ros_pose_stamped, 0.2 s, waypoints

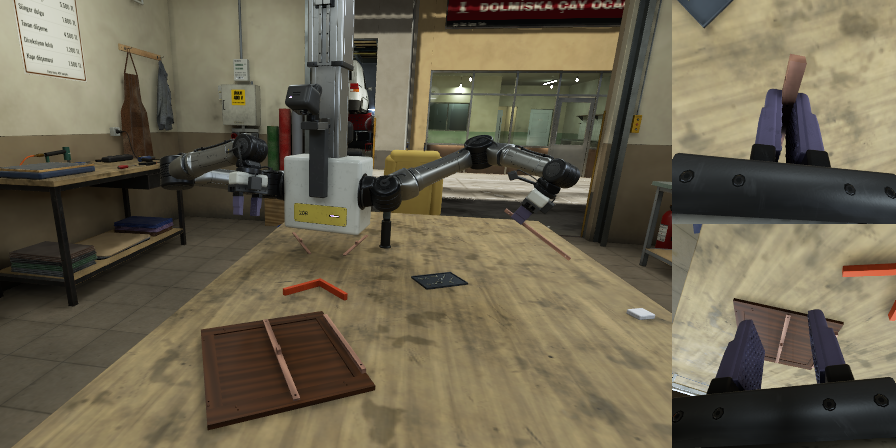R 477 -62 997, 24 5 -97, -84 50 -19, 40. L 78 666 966, -15 -52 -84, -97 23 3, 8. Base. Camera 1377 517 1235, -91 -32 -25, -34 94 2
right_pose: {position: {x: 0.4772, y: -0.0622, z: 0.9968}, orientation: {x: -0.496, y: 0.859, z: -0.041, w: 0.119}}
right_gripper: {position: 0.0401}
left_pose: {position: {x: 0.0777, y: 0.6665, z: 0.9661}, orientation: {x: 0.597, y: -0.751, z: 0.163, w: 0.231}}
left_gripper: {position: 0.0084}
base: {forward: 0.0000, left: 0.0000, turn_left: 0.000}

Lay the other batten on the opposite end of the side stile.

right_pose: {position: {x: 0.4753, y: -0.0422, z: 1.0097}, orientation: {x: -0.555, y: 0.819, z: -0.055, w: 0.135}}
left_pose: {position: {x: 0.1187, y: 0.6314, z: 0.9625}, orientation: {x: 0.489, y: -0.811, z: 0.218, w: 0.234}}
left_gripper: {position: 0.0063}
